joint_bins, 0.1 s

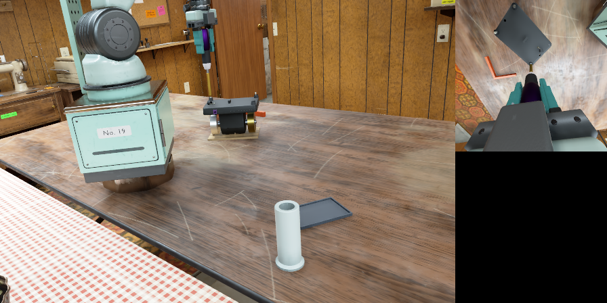R joints -39 24 27 111 -13 48 120, 212 347 290, 0 0 -100, -73 -68 0, 35. Camera 243 -975 408, 0 94 -35, 99 -4 -10

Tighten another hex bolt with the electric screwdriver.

128 129 128 129 127 127 128 0
